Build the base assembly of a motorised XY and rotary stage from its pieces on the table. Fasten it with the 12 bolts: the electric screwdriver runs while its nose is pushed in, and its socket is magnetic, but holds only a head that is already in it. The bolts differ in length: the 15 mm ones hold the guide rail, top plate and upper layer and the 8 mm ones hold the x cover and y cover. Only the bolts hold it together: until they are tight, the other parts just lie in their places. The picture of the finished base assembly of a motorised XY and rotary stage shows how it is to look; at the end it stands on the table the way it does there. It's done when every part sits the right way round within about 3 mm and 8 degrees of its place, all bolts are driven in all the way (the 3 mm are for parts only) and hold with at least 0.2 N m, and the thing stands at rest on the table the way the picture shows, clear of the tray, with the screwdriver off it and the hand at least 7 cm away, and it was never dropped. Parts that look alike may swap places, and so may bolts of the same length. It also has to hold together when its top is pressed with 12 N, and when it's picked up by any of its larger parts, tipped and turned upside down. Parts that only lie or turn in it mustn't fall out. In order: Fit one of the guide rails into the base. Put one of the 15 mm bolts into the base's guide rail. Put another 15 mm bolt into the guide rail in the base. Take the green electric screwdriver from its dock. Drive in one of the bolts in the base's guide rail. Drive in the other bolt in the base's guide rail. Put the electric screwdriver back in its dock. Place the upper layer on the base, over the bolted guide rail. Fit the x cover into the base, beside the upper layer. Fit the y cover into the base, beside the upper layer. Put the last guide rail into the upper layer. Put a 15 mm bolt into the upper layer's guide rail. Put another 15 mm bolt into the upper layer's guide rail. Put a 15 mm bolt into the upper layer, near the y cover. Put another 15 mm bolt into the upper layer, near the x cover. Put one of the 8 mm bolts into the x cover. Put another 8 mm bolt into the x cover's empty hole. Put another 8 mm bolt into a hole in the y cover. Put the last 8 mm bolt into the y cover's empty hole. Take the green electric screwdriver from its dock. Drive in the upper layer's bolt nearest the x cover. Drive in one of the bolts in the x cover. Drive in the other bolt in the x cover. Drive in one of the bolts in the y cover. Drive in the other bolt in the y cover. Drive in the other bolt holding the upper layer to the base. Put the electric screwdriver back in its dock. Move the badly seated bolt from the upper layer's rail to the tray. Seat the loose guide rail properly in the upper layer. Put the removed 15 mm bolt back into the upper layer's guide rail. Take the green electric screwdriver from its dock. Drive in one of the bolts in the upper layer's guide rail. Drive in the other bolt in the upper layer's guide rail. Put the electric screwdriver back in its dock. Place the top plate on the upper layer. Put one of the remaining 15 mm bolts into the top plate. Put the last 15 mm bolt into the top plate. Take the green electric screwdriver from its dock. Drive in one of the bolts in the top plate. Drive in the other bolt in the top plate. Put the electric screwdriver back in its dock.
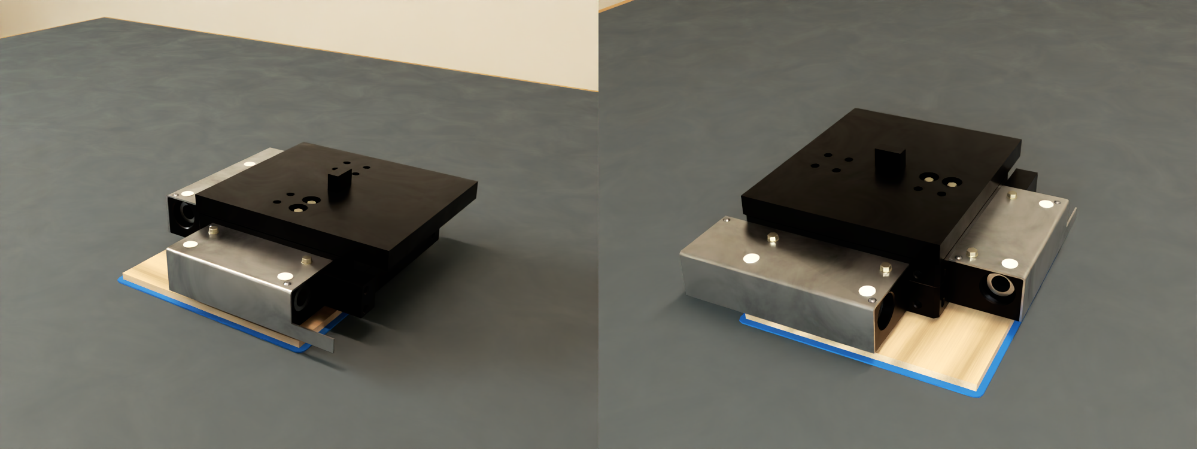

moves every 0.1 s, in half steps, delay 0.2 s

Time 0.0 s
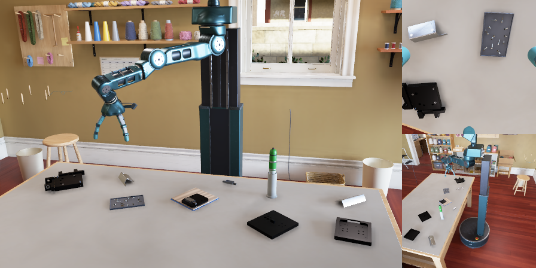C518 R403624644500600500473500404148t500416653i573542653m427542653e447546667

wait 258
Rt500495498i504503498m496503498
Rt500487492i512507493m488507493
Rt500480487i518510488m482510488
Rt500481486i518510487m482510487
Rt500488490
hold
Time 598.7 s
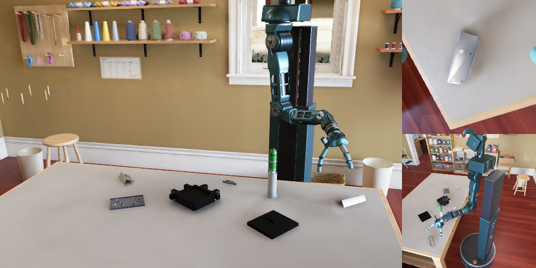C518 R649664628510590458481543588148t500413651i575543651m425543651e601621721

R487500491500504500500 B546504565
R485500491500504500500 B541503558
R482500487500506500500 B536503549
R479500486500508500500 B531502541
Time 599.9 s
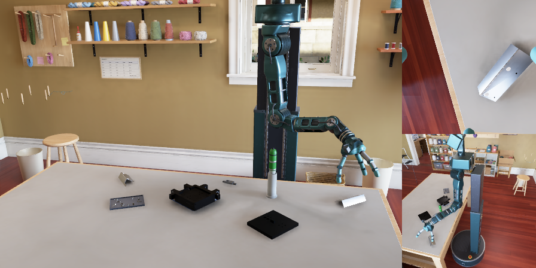C518 R660664607520590462461543581148t500413651i575543651m425543651e591621687

R497502497500502500500
hold
hold
R498498500
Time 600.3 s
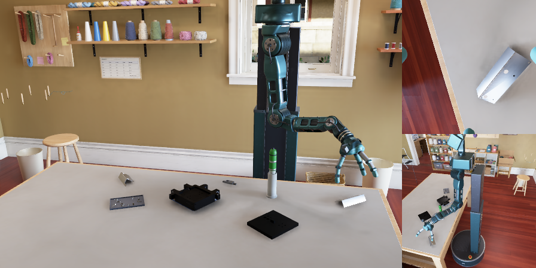C518 R659664606519590461462543582148t500413651i575543651m425543651e591621687

hold
R498500498
R500500500 B500500500
hold
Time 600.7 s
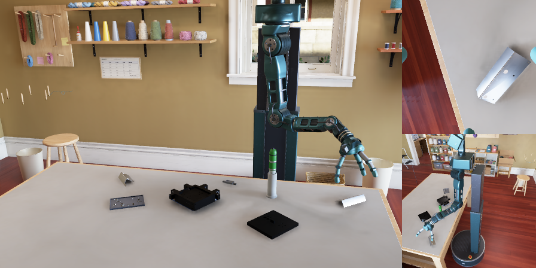C518 R659664607519590461462543582148t500413651i575543651m425543651e591621687

hold
hold
hold
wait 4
R502506500
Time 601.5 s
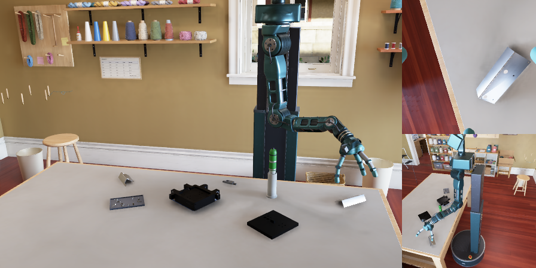C518 R659664607519590461462543582148t500413651i575543651m425543651e591621687

R504524499
R504544501
R506564501
R506572501500498500500
R504562501
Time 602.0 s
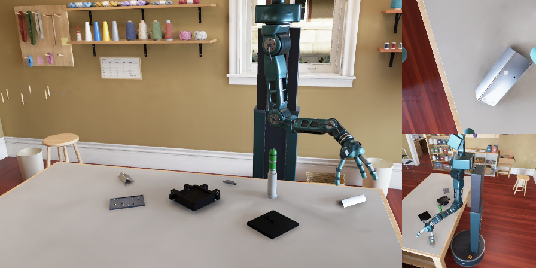C518 R659668607519590461462543582148t500413651i575543651m425543651e591621687

R500544502
R500522500
R500506500
hold
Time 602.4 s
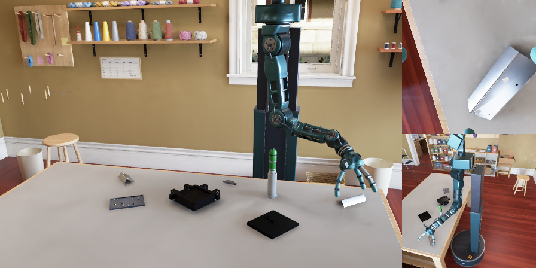C518 R660681607519590461462543582148t500413651i575543651m425543651e593621686

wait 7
R500502498
R499510494
R498518492
R499524494
